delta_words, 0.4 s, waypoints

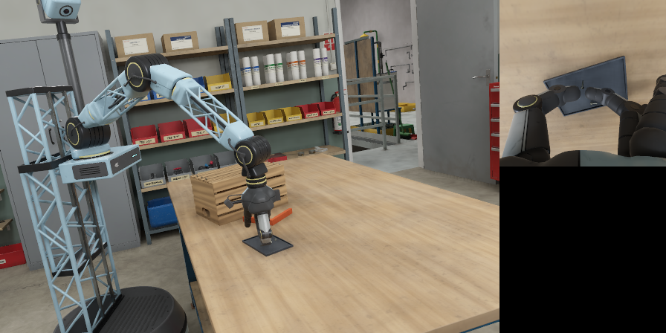R -20 470 1142, -1 100 3, -15 -4 99, 7, tips 0 -16 158, 30 125 157, 0 14 160, -30 122 159. Base. Camera 1250, -3 20 98, 99 13 0

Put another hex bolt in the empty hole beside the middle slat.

R down 12 away 1 tipaway 0 close 1t500499500i500500500m500500500r500503497 B500500500
